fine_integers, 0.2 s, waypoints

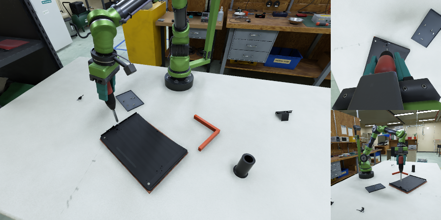R 190 -417 213, -14 -18 -97, -74 67 -2, 41. Camera 678 -441 542, -65 33 -69, 47 88 -2
19026,-41714,21319,11883,-26825,1629,4076

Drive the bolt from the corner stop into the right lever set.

18289,-42563,20017,11144,-27075,1667,3078
